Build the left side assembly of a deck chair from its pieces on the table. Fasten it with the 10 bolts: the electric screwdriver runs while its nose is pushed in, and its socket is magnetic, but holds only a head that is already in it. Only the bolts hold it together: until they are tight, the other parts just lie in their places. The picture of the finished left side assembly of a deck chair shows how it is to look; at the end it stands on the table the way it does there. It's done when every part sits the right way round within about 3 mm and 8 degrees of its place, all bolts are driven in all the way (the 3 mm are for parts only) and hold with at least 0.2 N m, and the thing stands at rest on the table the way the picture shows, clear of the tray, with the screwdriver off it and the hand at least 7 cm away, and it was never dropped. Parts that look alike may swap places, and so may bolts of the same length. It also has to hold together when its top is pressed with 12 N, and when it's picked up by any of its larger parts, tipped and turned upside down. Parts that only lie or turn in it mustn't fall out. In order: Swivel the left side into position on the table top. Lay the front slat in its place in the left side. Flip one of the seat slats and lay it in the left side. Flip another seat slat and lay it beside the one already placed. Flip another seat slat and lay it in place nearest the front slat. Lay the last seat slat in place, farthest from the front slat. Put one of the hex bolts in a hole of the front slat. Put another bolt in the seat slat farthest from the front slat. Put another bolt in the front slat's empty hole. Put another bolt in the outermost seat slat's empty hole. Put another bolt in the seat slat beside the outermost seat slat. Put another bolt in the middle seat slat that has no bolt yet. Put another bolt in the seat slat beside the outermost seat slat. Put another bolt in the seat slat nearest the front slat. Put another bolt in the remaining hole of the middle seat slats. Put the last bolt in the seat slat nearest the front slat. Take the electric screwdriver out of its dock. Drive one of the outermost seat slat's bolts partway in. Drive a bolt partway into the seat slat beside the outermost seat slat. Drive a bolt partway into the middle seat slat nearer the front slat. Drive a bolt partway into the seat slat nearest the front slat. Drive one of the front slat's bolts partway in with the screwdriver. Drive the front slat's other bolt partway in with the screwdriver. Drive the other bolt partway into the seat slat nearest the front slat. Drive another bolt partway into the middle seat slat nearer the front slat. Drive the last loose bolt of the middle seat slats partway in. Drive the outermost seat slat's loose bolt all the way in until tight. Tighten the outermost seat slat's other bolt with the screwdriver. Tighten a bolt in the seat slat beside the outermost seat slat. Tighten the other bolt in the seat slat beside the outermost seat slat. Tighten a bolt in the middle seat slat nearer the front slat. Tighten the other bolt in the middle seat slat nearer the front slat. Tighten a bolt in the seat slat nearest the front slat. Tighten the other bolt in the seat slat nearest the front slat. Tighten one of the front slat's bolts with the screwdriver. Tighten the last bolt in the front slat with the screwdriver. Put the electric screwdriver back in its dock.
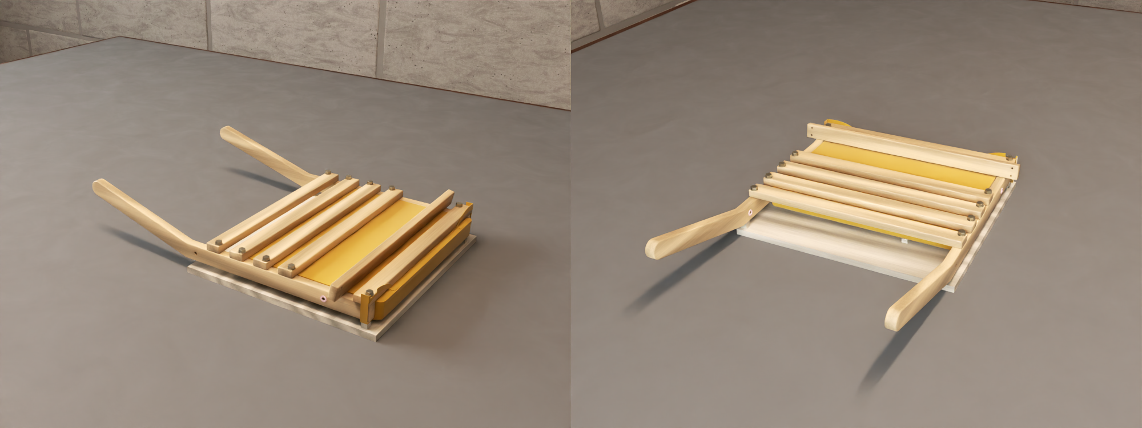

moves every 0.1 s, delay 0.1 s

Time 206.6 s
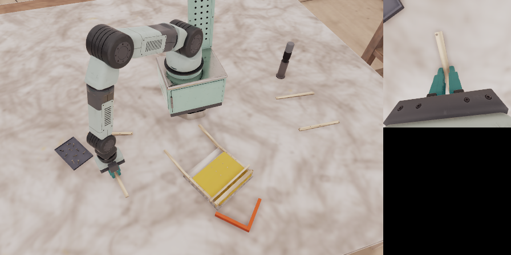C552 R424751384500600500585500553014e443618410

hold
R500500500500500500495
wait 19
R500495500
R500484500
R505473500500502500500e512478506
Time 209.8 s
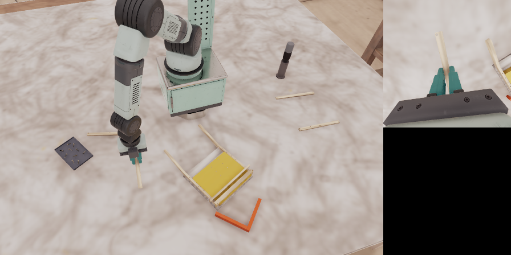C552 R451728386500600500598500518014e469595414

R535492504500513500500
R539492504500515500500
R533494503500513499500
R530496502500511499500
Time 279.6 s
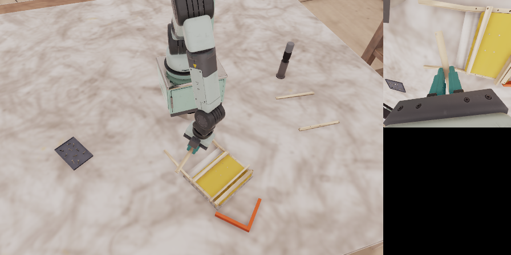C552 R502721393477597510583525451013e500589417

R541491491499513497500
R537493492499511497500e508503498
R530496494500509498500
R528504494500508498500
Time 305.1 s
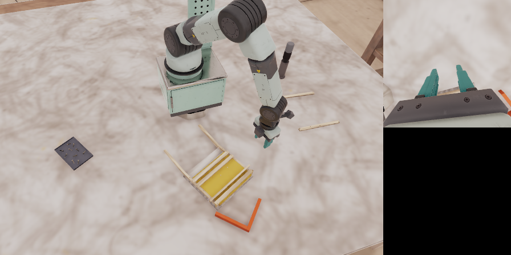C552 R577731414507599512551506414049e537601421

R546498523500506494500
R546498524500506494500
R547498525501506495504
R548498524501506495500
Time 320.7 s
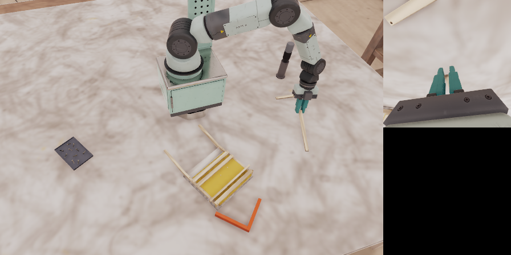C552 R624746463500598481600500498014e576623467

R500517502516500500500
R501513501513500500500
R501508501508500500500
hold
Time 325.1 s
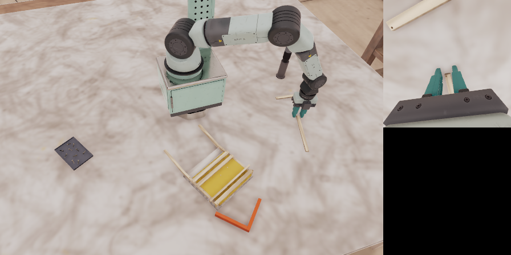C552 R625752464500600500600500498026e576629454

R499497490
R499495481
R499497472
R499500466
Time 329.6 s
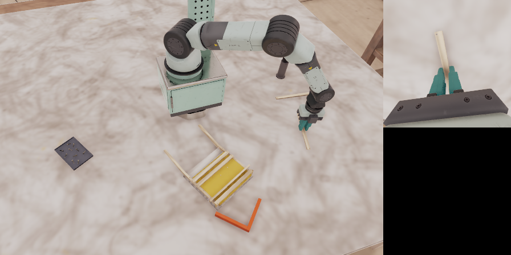C552 R624746441500600500600500498013e570628439

R473481483501507501500
R464490476502510502500
R458495473502511502500
R457496474502511502500e476485479
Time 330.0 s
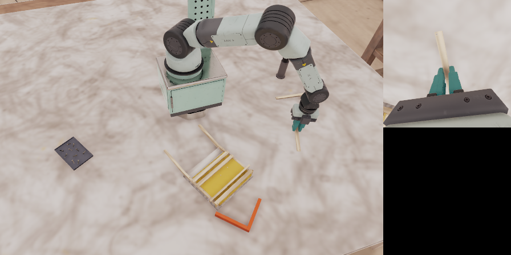C552 R608739430498600502599502484013e559615432

R457497474502511503500
R456497472502511503500
R457497473501511503500
R458497472501511503500
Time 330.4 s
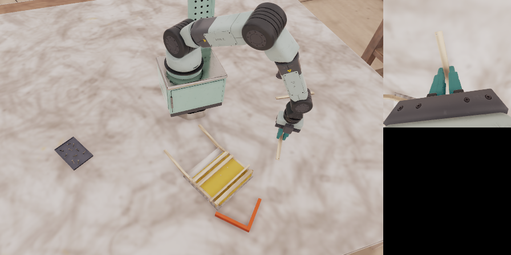C552 R589737419495600506594507467013e549610423

R458497471501511503500
R458496471501511503500e471494481
R458495471501511503500
R456495471501511503500
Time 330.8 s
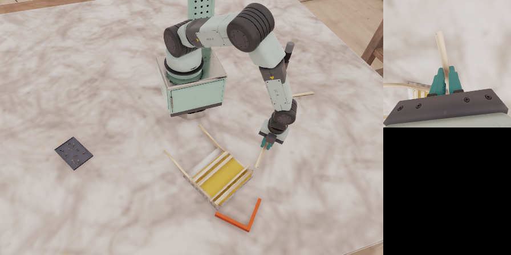C552 R570735406492599508587511451013e536607415

R457496472501510503500
R457497471501511503500
R458497472501511503500
R458496471501510503500
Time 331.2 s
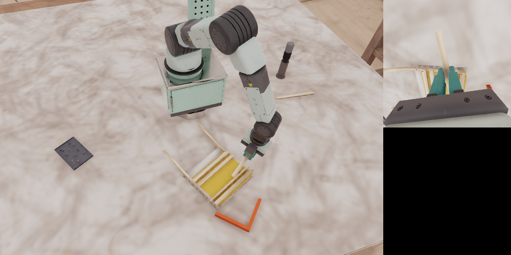C552 R551734393489599511577515438013e524605410

R459499472501510503500e473502487
R463504476500510503500
R474512485500507503500
R490519495
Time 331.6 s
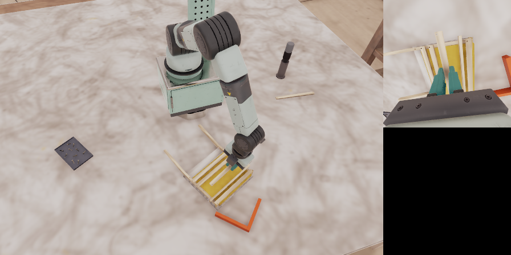C552 R536736383487598514567519428013e516607405

R498517499
R500508500
hold
hold
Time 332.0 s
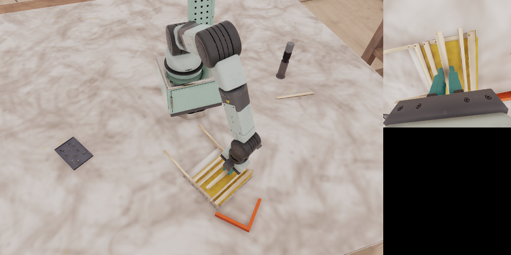C552 R535740383487598514567519428013e517611403

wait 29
R496501500
R488504500
R486506500
R490507500
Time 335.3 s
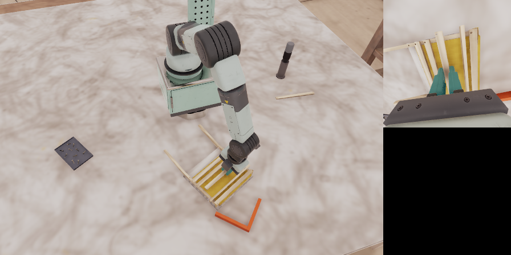C552 R533741383487598514567519428013e516611403

R496506500
R499505500
R501503500
hold
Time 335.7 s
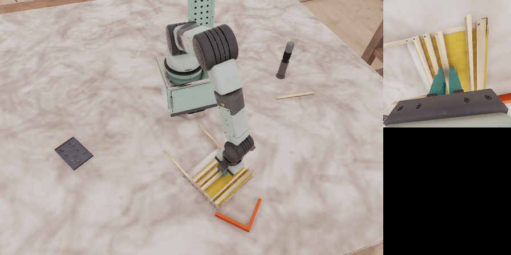C552 R531744383487598514567519428013e516613401

R500501500
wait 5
R500500500500500500515
R500500500500500500503
hold
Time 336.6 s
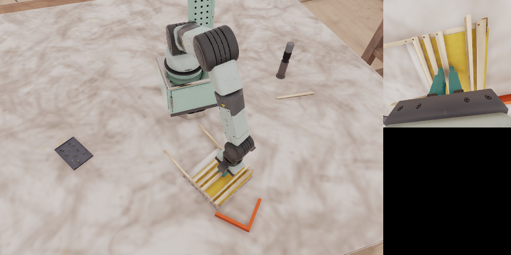C552 R531744383487598514567519428013e516613401

hold
R500500500
R500494501500500500503
R501488502500500500518
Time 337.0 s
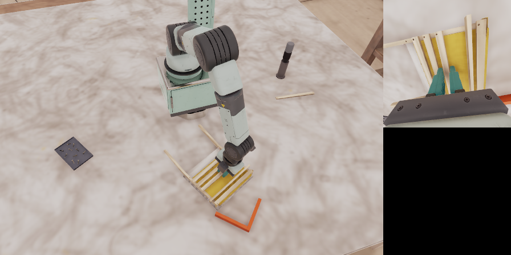C552 R531744383487598514567519428016e516613401

R504485505
R507484507
R505490505
R502496502
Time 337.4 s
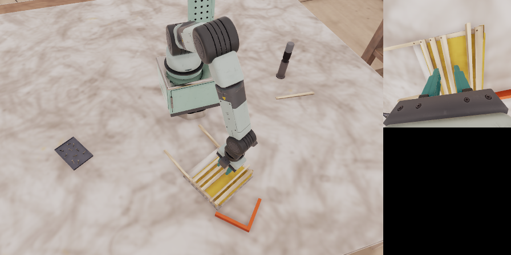C552 R533737385487598514567519428034e516607405

hold
hold
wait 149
R501498501
R506492506500501499500e497493504
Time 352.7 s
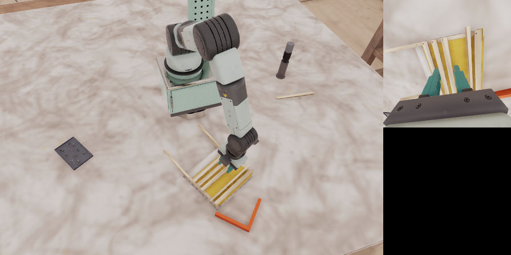C552 R533737385487598514567519428034e516607405

R513488514499502498505
R522491526499504497500
R532496539499506496500
R534498541499506496500
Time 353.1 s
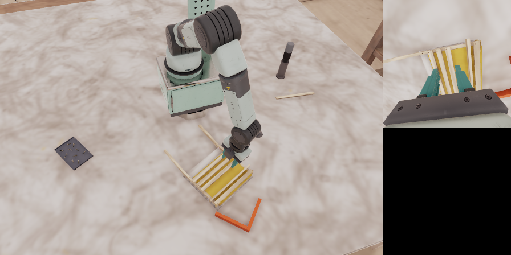C552 R539733392490599514565517426039e517602409

R535498541499506495500
R535499541499507495500
R534499540499507495504
R534498539500506495500
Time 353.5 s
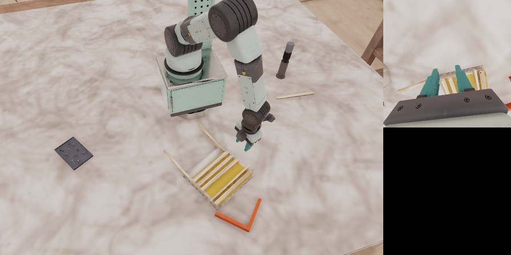C552 R554733410498599512558511419039e528599417

R535498541500506495500
R534498541500506495500
R535497542500506495504
R535497542500506495500
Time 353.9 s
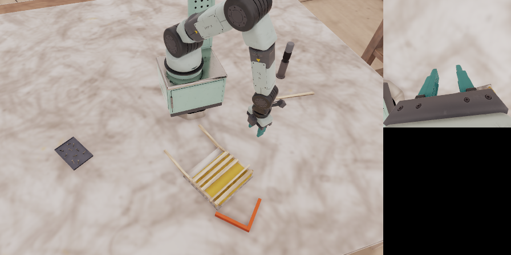C552 R569732428506599511551507414043e539597427

R534498541500507496500
R534497542500507495500
R535497541500506495505
R534497539500506495500
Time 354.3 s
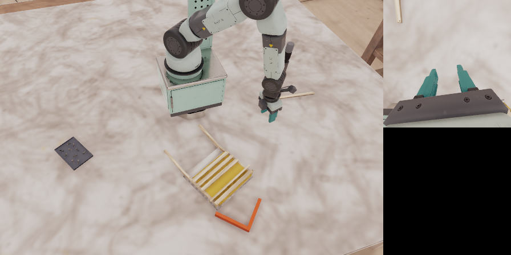C552 R584731447514598510542503409047e549596441

R534497541501506495500
R534498542501506495500
R533499540501506495504
R535498542501506495500
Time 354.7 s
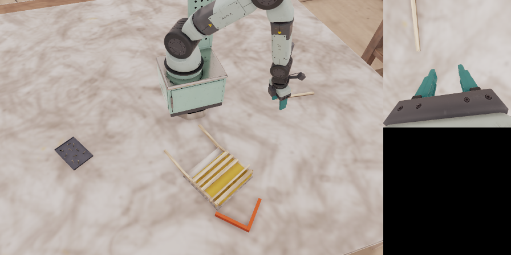C552 R599729465522597509533501406052e557596456

R535497540500506495500
R534497542501506495500
R532497541501506495503
R528498534501505495500
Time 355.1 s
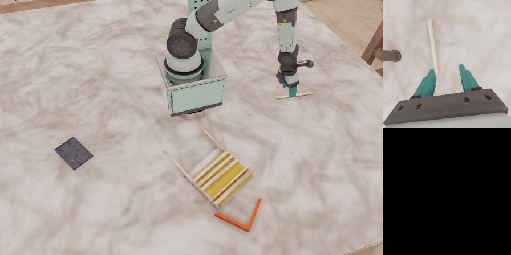C552 R614728484530595508524500403056e563599474

R523499527501504496500
R512499514
R504499505
hold
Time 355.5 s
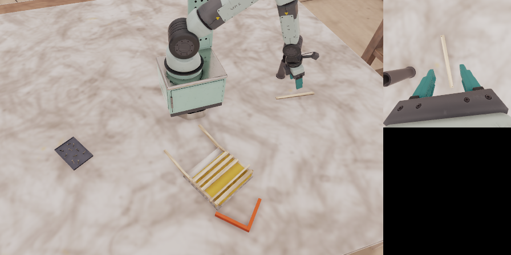C552 R624728495535593507518500402059e565601486

hold
hold
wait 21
R500501500500500500493
R504510501499500505500
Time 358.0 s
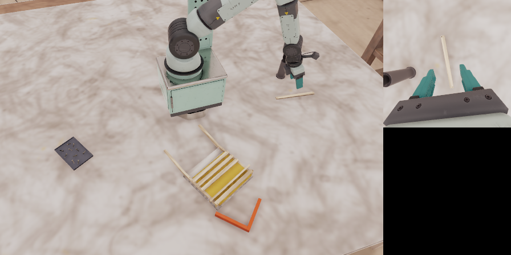C552 R624728495535593507519500402059e565601486

R509520502498500512500
R512527504497500516504
R514528503497500516493
R514530503497500516500
